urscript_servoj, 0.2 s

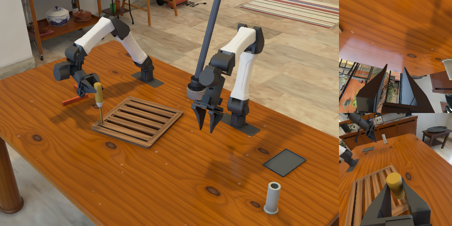R joints 2 33 81 58 23 98, 486 -114 184, 3 92 -38, 100 -3 0, 31. L joints -13 -18 118 45 91 1, 347 366 148, 56 14 -81, -24 97 0, 40. Camera 1321 1198 1026, -58 -61 -54, -72 69 -2
servoj([0.0286, 0.5737, 1.4148, 1.0172, 0.3973, 1.7163]) # right
rq_move(149) # right
servoj([-0.2212, -0.3216, 2.0649, 0.7791, 1.5849, 0.0145]) # left
rq_move(117) # left

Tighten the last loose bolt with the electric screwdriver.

servoj([0.0259, 0.5731, 1.4142, 1.0193, 0.3914, 1.7164]) # right
rq_move(183) # right
